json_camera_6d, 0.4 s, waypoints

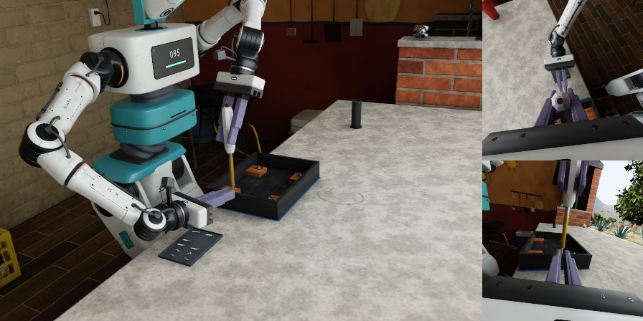R -36 90 1261, 67 -22 71, 74 23 -63, 9. L -39 -57 1213, -24 97 4, -74 -21 63, 28. Base. Camera 637, -5 -93 -38
{"right": {"position": [-0.036, 0.090, 1.261], "rotation": [0.026, -0.947, -0.319, 0.743, 0.232, -0.628], "gripper": 0.009}, "left": {"position": [-0.039, -0.057, 1.213], "rotation": [-0.625, -0.120, -0.772, -0.744, -0.209, 0.635], "gripper": 0.028}, "base": [0.000, 0.000, 0.000]}

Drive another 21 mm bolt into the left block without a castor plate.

{"right": {"position": [-0.056, 0.102, 1.247], "rotation": [0.331, -0.899, -0.288, 0.678, 0.439, -0.590], "gripper": 0.009}, "left": {"position": [-0.040, -0.078, 1.266], "rotation": [-0.624, -0.120, -0.772, -0.744, -0.209, 0.634], "gripper": 0.000}, "base": [0.000, 0.000, 0.000]}
